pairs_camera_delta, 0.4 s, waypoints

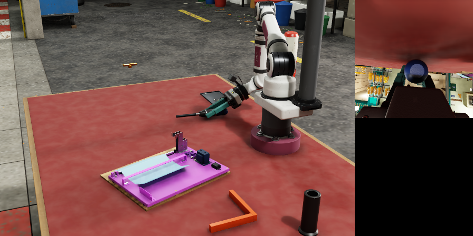R 121 -20 1794, -85 52 1, 22 38 -90, 29. Camera 1456, -2 -92 -38

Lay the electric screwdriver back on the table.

position x=+0 y=+6 z=+2 rotation rx=+0.1 ry=+0.0 rz=-0.1 grip=-29
